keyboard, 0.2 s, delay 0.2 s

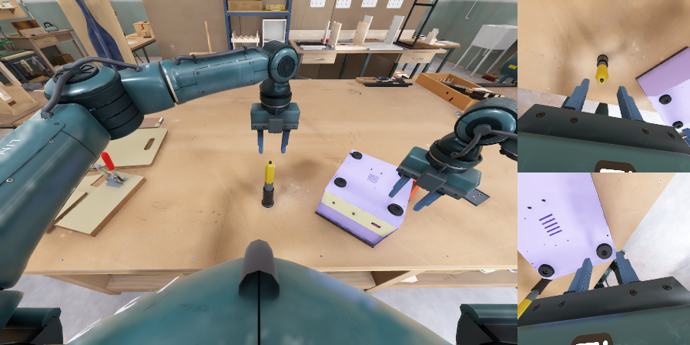R 361 348 247, 0 100 0, 69 0 -72, 44. L 38 300 383, 0 100 0, 100 0 1, 51. Base. Head 0 46. Camera 560, 0 72 69, 100 0 0

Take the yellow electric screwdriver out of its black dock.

-
